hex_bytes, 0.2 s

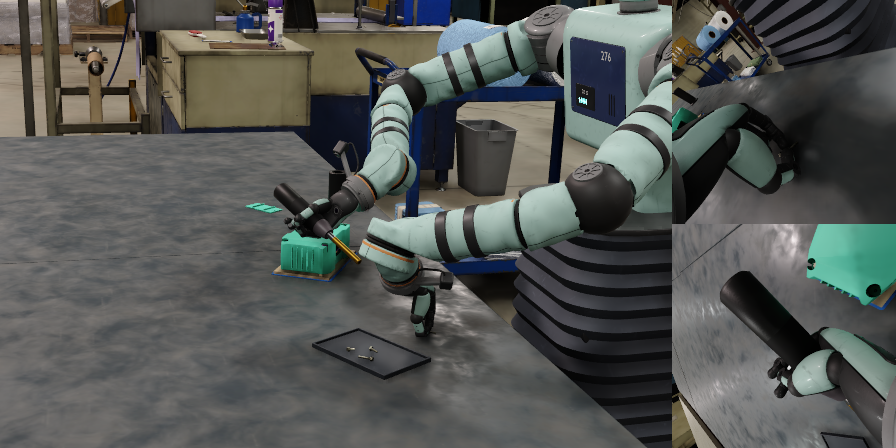R -59 438 1547, -70 -8 -71, -32 93 20, 0, tips 13 48 98, 20 42 104, 4 28 100. L 153 570 1396, 13 99 0, -31 4 -95, 0, tips 16 -33 89, 16 -47 90, 6 -38 53. Base. Camera 566, 1 27 96, 100 -3 0

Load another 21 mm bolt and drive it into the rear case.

800800800800800800FFF800800800800800800800800800800800800800800800F518018338017FF7E3800800800800800800800
